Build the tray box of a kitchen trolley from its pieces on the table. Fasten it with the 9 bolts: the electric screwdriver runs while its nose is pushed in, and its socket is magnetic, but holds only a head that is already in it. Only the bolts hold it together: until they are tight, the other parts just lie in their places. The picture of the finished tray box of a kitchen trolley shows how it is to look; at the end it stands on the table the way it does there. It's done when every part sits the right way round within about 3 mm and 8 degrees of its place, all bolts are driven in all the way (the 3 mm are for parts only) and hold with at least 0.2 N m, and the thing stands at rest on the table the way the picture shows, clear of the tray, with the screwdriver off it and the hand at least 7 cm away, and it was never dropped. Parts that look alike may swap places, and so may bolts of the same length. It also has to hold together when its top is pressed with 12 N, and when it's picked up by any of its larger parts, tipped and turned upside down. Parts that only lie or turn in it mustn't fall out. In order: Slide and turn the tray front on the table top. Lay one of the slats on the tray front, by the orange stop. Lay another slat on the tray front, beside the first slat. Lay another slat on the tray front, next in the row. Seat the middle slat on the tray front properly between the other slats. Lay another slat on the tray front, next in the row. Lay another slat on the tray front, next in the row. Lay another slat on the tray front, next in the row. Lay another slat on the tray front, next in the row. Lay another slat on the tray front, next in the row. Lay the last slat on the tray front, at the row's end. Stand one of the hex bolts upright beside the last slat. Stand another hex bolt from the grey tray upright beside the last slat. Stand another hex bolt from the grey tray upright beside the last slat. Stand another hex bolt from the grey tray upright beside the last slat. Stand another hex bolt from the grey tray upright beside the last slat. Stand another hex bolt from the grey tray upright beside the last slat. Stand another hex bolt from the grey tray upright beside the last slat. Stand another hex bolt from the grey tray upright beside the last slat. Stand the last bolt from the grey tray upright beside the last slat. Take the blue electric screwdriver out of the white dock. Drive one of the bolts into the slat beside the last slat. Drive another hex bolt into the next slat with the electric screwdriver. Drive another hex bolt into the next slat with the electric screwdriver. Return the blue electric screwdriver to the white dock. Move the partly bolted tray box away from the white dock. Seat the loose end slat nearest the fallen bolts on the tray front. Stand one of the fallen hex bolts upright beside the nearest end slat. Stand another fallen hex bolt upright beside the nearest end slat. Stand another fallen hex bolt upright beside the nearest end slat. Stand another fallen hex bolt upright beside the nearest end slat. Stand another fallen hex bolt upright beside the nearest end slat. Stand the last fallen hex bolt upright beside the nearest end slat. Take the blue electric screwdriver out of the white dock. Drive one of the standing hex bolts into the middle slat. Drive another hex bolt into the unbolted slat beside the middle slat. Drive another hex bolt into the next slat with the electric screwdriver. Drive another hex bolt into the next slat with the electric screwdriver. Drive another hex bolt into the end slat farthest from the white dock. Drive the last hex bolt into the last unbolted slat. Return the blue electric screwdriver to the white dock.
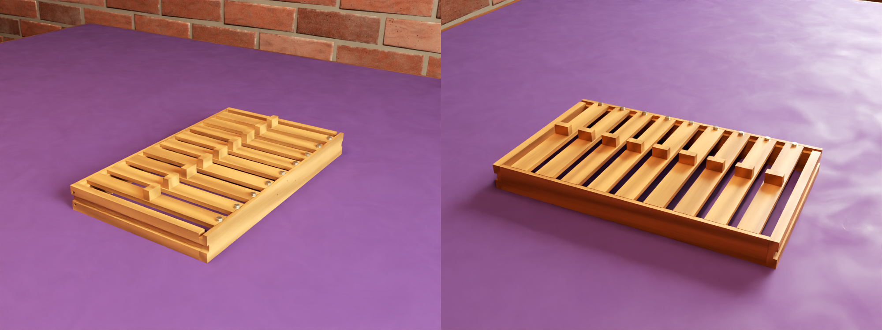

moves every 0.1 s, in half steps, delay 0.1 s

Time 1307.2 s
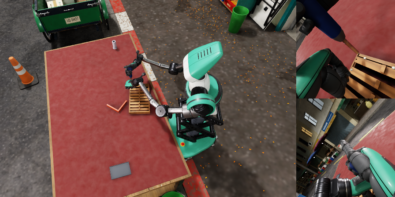C555 R461833540518495402402499482000t566595580i522549584m505544581r488542576l470551578e556862579 L458880538500600500583500444000t521456580i517453624m506457574r491460566l477461560e525841454

hold
hold
hold
hold
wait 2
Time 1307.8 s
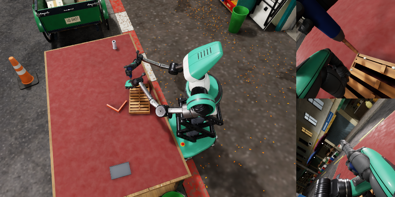C555 R461833540518495402402499482000t566595580i522549584m505544581r488542576l470551578e556862579 L458880538500600500583500444000t521456580i517453624m506457574r491460566l477461560e525841454

hold
hold
hold
hold
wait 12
